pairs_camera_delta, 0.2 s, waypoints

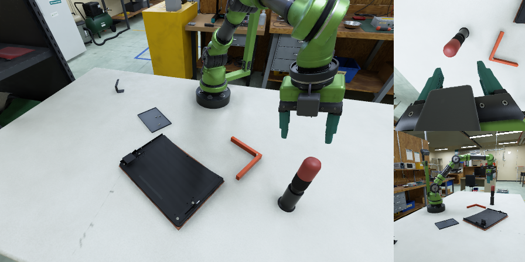R 232 4 403, 27 75 61, -85 -11 52, 70. Camera 542, -2 -73 -69

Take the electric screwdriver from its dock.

position x=+13 y=+20 z=-13 rotation rx=-6.6 ry=-13.5 rz=+2.8
